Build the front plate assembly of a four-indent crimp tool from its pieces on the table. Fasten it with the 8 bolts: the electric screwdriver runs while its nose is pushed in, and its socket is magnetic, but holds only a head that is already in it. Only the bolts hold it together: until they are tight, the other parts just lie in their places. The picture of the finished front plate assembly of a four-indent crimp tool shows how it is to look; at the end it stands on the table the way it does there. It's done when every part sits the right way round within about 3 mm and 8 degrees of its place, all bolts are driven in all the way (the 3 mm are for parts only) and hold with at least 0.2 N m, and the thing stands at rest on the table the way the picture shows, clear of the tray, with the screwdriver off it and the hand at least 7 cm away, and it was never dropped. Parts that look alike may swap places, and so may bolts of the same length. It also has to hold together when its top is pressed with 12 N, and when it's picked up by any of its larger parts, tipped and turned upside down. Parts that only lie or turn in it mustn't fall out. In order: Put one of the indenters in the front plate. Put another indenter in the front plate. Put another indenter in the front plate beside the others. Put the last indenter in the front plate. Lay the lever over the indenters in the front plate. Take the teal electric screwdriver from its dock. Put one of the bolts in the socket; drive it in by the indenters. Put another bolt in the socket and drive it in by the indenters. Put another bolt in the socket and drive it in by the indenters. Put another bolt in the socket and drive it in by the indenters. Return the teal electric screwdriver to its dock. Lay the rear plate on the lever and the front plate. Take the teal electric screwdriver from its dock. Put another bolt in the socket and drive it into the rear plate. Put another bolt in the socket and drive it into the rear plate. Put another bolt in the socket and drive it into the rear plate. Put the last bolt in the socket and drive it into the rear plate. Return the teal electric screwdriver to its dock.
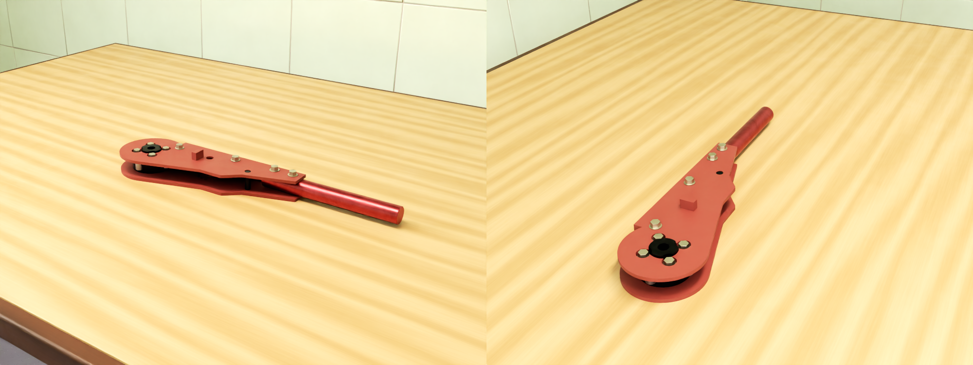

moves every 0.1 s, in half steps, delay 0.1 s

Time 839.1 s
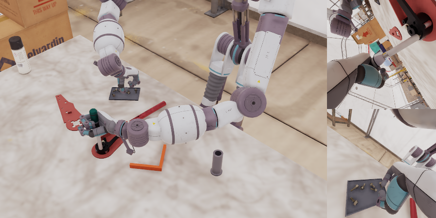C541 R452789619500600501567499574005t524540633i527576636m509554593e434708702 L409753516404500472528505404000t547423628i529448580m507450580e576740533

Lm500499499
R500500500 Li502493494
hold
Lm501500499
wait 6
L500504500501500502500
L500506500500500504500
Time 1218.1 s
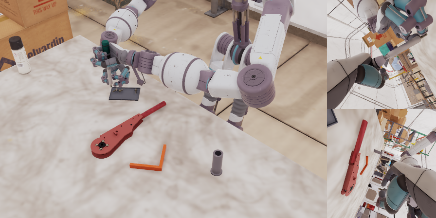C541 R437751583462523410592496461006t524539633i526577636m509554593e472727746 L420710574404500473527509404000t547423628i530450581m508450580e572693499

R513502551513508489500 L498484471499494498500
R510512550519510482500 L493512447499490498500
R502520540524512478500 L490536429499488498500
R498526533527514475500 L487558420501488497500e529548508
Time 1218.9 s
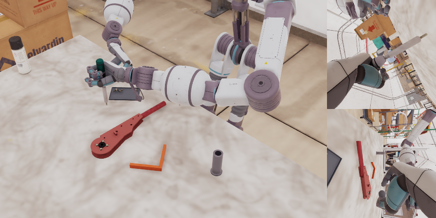C541 R438760601461561431581487442006t524539633i526577636m509554593e455693757 L416723547409501459541508409000t547423628i530450581m508450580e579703502

R495526538529514476500t500501500 L489558421502486499500e513544518
R494524534529514476500 L489554427502486499500
R494524534529514474500 L495558436501488497500
R496526534528514472500 L497554454499490498500e506534521
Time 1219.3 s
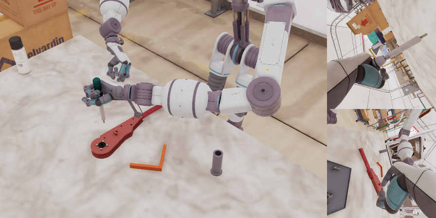C541 R437766608466577447573487433005t524540633i526577636m509554593e449683756 L414734533413501451548508413000t547423628i530450581m508450580e582710505

R494528534529514474500 L499552475e501530521
R493528533529514474500 L497540493
R491528533529514474500 L499532498
R491528533529514474500 L502518499
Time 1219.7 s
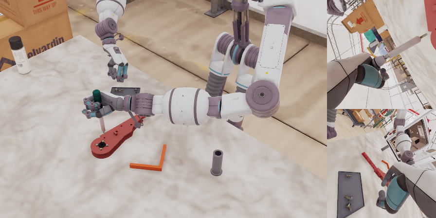C541 R436773617478593469562489423005t524540633i526577636m509554593e447681753 L414744529414501449551508414000t547423628i530450581m508450580e582718510

R491530533529514476500 L502508499
R493530533529514476500
R493530533529516476500
R493538526524514478500 Lm500498497
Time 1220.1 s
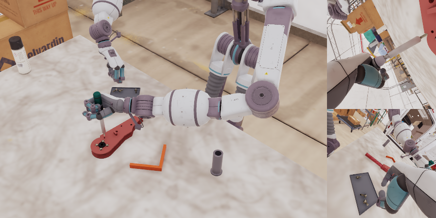C541 R435778623491599488554495416005t524540633i526577636m509554593e446683752 L414745528414501449551508415000t547423628i530450581m508450580e583718510

R497548520519510482500
R498548511511504489500
R500538504
R500522500
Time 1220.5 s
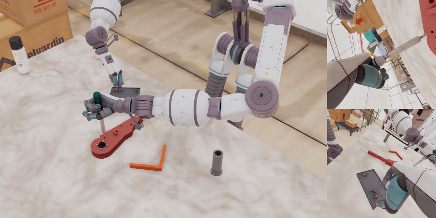C541 R435788628501600499549499413005t524540633i526577636m509554593e446690748 L414745528414501449551508415000t547423628i530450581m508450580e583718510

hold
hold
Lm500497498
hold
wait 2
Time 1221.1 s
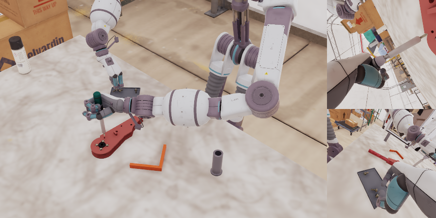C541 R435789627501600499549499413005t524540633i526577636m509554593e446691748 L414745528414501449551508415000t547423628i530450581m508450580e583718510

hold
hold
hold
hold
hold
hold
hold
hold
hold
hold
hold
hold
hold
hold
Lm500498498
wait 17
Li502492493
hold
hold
hold
Li501492493
hold
hold
hold
hold
hold
hold
Li500492493
hold
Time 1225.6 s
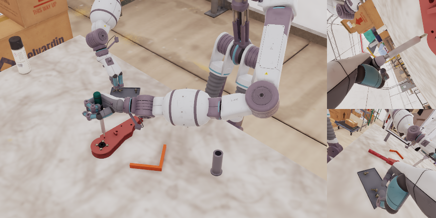C541 R435789627501600499549499413005t524540633i526577636m509554593e446691748 L414745528414501449551508415000t547423628i530450581m508450580e583718510

hold
hold
hold
hold
hold
hold
Li502492493m500497498
hold
hold
hold
hold
hold
hold
Li501492493
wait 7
Lm501498498
hold
hold
Lm500498498
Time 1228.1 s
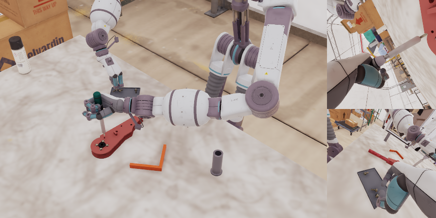C541 R435789627501600499549499413005t524540633i526577636m509554593e446691748 L414745528414501449551508415000t547423628i530450581m508450580e583718510

hold
hold
hold
Li500492493
Lm499498498
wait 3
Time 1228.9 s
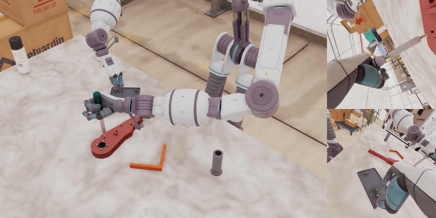C541 R435789627501600499549499413005t524540633i526577636m509554593e446691748 L414745528414501449551508415000t547423628i529450581m507450580e583718510

hold
Li502492493
hold
Lm501498498
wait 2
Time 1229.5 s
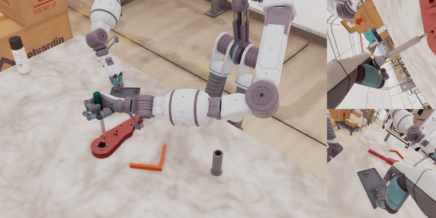C541 R435789627501600499549499413005t524540633i526577636m509554593e446691748 L414745528414501449551508415000t547423628i530450581m507450580e583718510

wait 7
Lm499498498
hold
hold
hold
hold
hold
hold
Lm501497498
Li500492493
hold
L500500500
L497502499
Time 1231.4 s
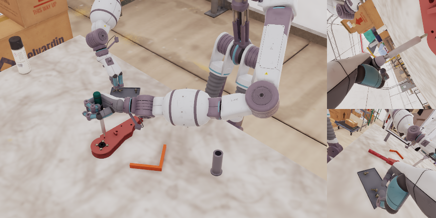C541 R435789627501600499549499413005t524540633i526577636m509554593e446691748 L414745528414501449551508415000t547423628i529450581m508450580e583718510

L497506499
L497510499i501492493m500498497
L500512500
L500510500
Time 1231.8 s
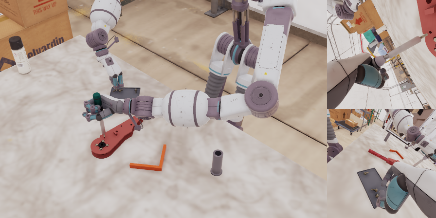C541 R435789627501600499549499413005t524540633i526577636m509554593e446691748 L414747528414501449551508415000t547423628i529450581m508450580e582719510

L500506500i502492494
hold
L500502500
hold
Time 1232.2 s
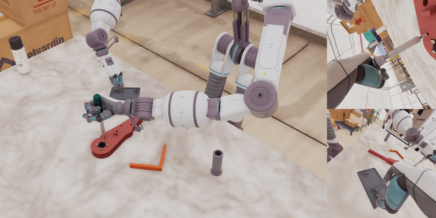C541 R435789627501600499549499413005t524540633i526577636m509554593e446691748 L414748528414501449551508415000t547423628i530450581m508450580e582719511

L500502500
Li501492493
Lm500498498
hold
L500500500
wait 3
L502500499m499498498
L501502497
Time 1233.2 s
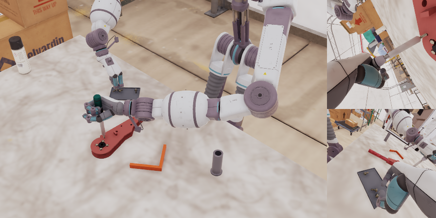C541 R435789627501600499549499413005t524540633i526577636m509554593e446691748 L414748528414501449551508415000t547423628i530450581m508450580e582719511

hold
L499504498
hold
L500506500
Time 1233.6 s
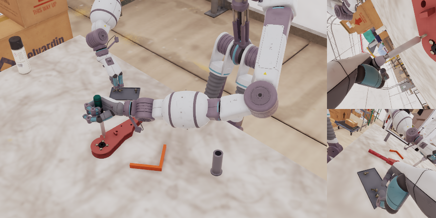C541 R435789628501600499549499413005t524540633i526577636m509554593e446691748 L414749528414501449551508415000t547423628i530450581m507450580e582719511

L500504500m501498499
L500506500
L500506500
L500506500
